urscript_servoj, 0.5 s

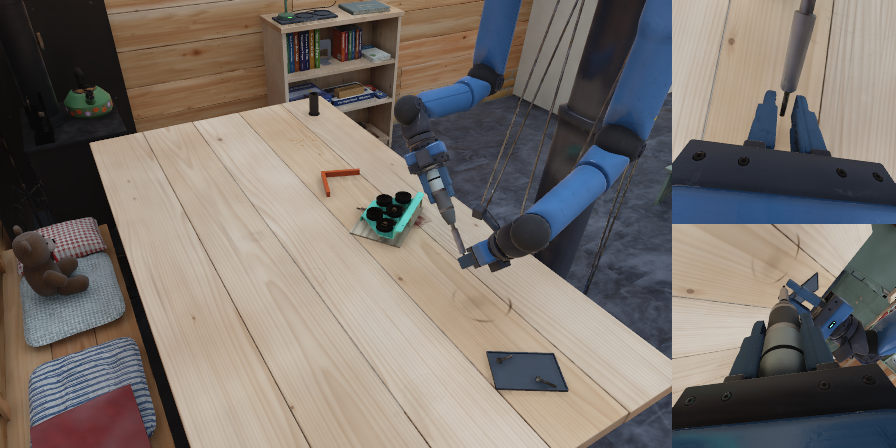R joints -13 -4 101 44 -85 -29, 401 17 223, 0 71 -70, -68 51 52, 36. L joints 12 -2 82 37 -89 74, 402 143 113, 0 -62 -78, -100 0 0, 20. Torso joints 843. Base. Camera 1120 784 891, -39 -70 -60, -88 48 1
servoj([-0.2278, -0.0747, 1.7566, 0.7661, -1.4913, -0.5114]) # right
rq_move(157) # right
servoj([0.2010, -0.0400, 1.4246, 0.6529, -1.5486, 1.2979]) # left
rq_move(202) # left
set_torso([0.843])
set_base([0.000, 0.000, 0.0000])

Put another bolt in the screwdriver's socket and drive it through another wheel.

servoj([-0.1088, -0.0536, 1.9373, 0.6105, -1.7576, -0.4265]) # right
rq_move(255) # right
servoj([0.3597, -0.0297, 1.5160, 0.5103, -1.6425, 1.3427]) # left
rq_move(218) # left
set_base([0.000, 0.000, -0.0002])
